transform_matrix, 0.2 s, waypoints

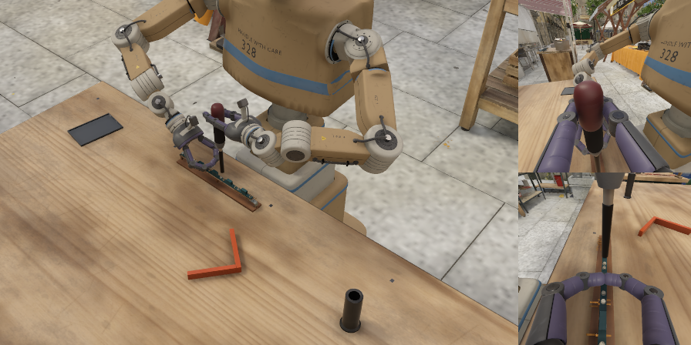R 372 38 56, 1 86 -50, 100 -1 0, 0, tips 0 -6 130, 0 5 130. L 351 63 248, -27 -95 -15, -96 27 2, 12, tips 0 -8 150, 0 -37 157. Base. Camera 1220 992 1178, -55 -50 -67, -67 74 -1
right matrix: 0.002 1.000 0.009 0.372 0.505 -0.009 0.863 0.038 0.863 0.002 -0.505 0.056; gripper: 0.000; thumb: 0.000 -0.006 0.130; index: 0.000 0.005 0.130
left matrix: -0.022 -0.963 -0.267 0.351 -0.154 0.267 -0.951 0.063 0.988 0.020 -0.154 0.248; gripper: 0.012; thumb: 0.000 -0.008 0.150; index: 0.000 -0.037 0.157
base: 0.000 0.000 0.000

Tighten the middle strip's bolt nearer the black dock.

right matrix: 0.002 1.000 0.009 0.372 0.505 -0.009 0.863 0.038 0.863 0.003 -0.505 0.056; thumb: 0.000 -0.005 0.128; index: 0.000 0.000 0.127
left matrix: -0.007 -0.991 -0.131 0.351 -0.159 0.131 -0.979 0.056 0.987 0.014 -0.159 0.248; gripper: 0.000; thumb: 0.007 -0.056 0.112; index: -0.007 0.025 0.140
